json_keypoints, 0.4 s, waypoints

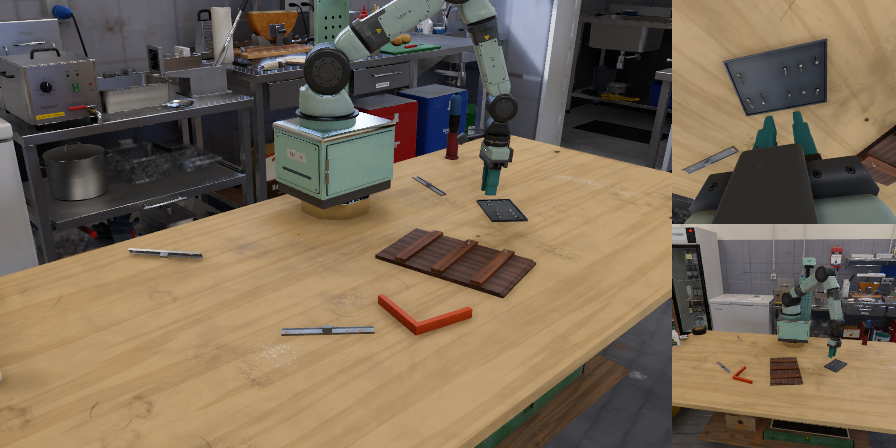R 293 290 66, -2 -5 -100, 80 -60 1, 26. Camera 1220 -1065 647, -69 60 -40, 66 75 0
{"arm": {"points": [295.8, 295.6, 185.9, 274.9, 304.1, 65.8, 311.7, 276.3, 66.3]}}

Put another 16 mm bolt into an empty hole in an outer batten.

{"arm": {"points": [277.5, 325.6, 156.4, 251.2, 325.8, 37.1, 290.2, 301.1, 37.3]}}
